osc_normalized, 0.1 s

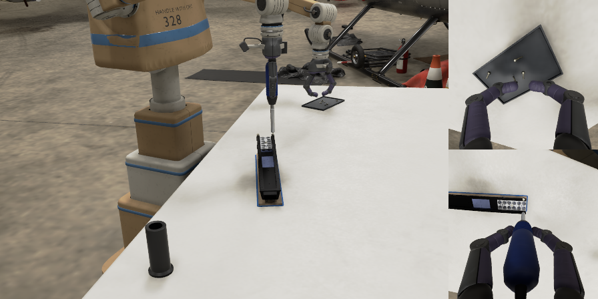R 482 -155 192, 0 -5 -100, -45 89 -4, 26, tips 0 -22 146, 0 20 146. L 438 373 28, 0 0 -100, -70 -72 0, 16, tips 0 17 130, 0 -16 131. Base. Camera 1042 -1380 558, -47 80 -37, 87 49 -6

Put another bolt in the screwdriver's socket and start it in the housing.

[-0.004, -0.003, -0.006, 0.000, 0.000, 0.000, 0.82, 0.000, 0.000, 0.000, 0.000, 0.000, 0.000, 0.000, 0.000, 0.000, 0.000, 0.000, 0.000, 0.74, 0.000, 0.000, 0.000, 0.000, 0.000, 0.000, 0.000, 0.000, 0.000]
